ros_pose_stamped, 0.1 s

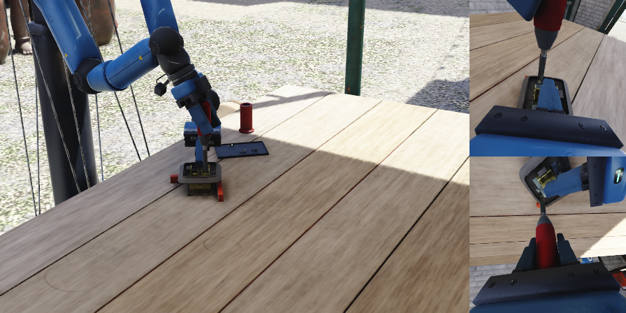R 660 -258 188, 48 9 -87, -19 98 0, 38. L 612 -242 78, 45 -80 -40, -87 -49 0, 0. Base. Camera 1514 -1475 740, -50 77 -39, 84 54 -2
right_pose: {position: {x: 0.6603, y: -0.2584, z: 0.1879}, orientation: {x: -0.092, y: 0.963, z: 0.024, w: 0.250}}
right_gripper: {position: 0.0377}
left_pose: {position: {x: 0.6123, y: -0.2423, z: 0.0777}, orientation: {x: 0.721, y: -0.424, z: 0.472, w: 0.277}}
left_gripper: {position: 0.0000}
base: {forward: 0.0000, left: 0.0000, turn_left: 0.000}

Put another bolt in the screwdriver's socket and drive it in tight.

right_pose: {position: {x: 0.6624, y: -0.2541, z: 0.1974}, orientation: {x: -0.108, y: 0.961, z: 0.032, w: 0.253}}
right_gripper: {position: 0.0280}
left_pose: {position: {x: 0.6118, y: -0.2418, z: 0.0804}, orientation: {x: 0.724, y: -0.425, z: 0.468, w: 0.275}}
left_gripper: {position: 0.0002}
base: {forward: 0.0000, left: -0.0001, turn_left: 0.000}
